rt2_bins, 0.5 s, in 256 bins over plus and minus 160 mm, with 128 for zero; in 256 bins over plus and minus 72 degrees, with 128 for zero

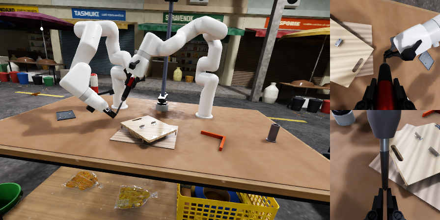R 405 -232 80, -38 61 -69, 85 53 0, 6. L 348 -140 250, 23 -37 -90, -6 -93 36, 30. Camera 1171 141 391, -94 -9 -32, -12 99 7

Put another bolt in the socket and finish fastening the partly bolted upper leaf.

0 128 100 141 122 125 127 229 138 140 141 130 135 142 211
